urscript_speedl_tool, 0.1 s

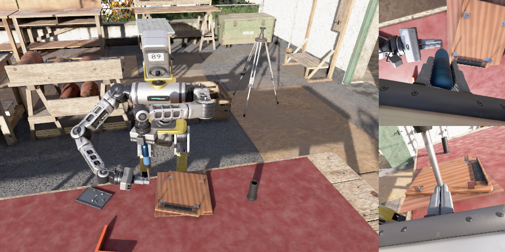R -202 927 963, 98 19 2, 2 0 -100, 1. L -193 754 964, 1 100 0, 97 -1 -23, 32. Base. Camera 1005, 0 53 85, 100 0 0

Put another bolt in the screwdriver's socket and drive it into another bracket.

speedl(in_tool([0.000, 0.000, 0.000, 0.00, 0.00, 0.00]), a=5) # right
rq_move(254) # right
speedl(in_tool([0.000, 0.000, 0.000, 0.00, 0.00, 0.00]), a=5) # left
rq_move(203) # left
set_base([0.000, 0.000, 0.00])
